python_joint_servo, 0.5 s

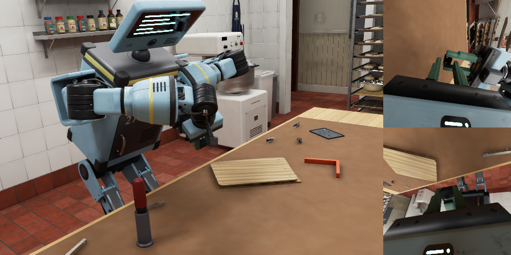R joints 130 33 -101 81 138 -86 64, 501 -115 982, -44 43 -79, -40 -88 -26, 28. L joints 132 0 -100 114 43 -88 -3, 479 -106 992, 80 -20 -57, 44 -44 78, 29. Torso joints 380. Base. Camera 1190 -922 1352, -64 71 -29, 75 65 -6
right.servo_j([2.267, 0.573, -1.770, 1.409, 2.412, -1.505, 1.110])
right.gripper.move(0.028)
left.servo_j([2.300, 0.004, -1.741, 1.985, 0.758, -1.544, -0.053])
left.gripper.move(0.029)
torso.move(0.380)
base.move(0.000, 0.000, 0.000)

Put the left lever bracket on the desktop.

right.gripper.move(0.000)
left.servo_j([2.275, 0.004, -1.765, 1.939, 0.728, -1.503, -0.072])
